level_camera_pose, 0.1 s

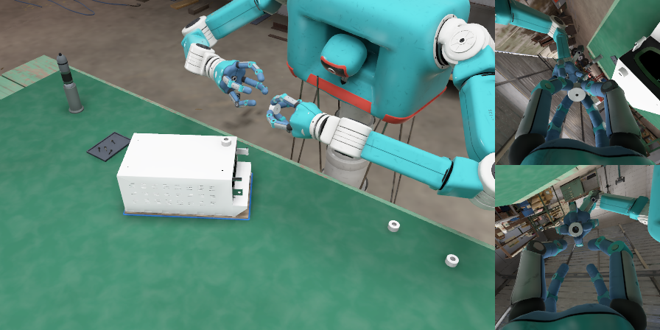R 20 578 931, 69 0 -73, 30 -91 29, 46, tips 0 -29 123, 29 0 123, 0 30 123, -29 0 123. L 69 603 887, -67 16 73, 23 97 -1, 21, tips 0 17 123, 17 0 122, 0 -18 123, -17 0 122. Base. Camera 848, 0 66 75, 100 0 0
R505644483569500427530409529046t500500500i500500500m500500500r500500500 L517651472433516573523597499021t500500500i500500500m500500500r500500500 B500500500

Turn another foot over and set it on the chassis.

Ri499500500m500499500r501500500 L514646473432503573524595518006t500493496i488500495m500512495r511500495
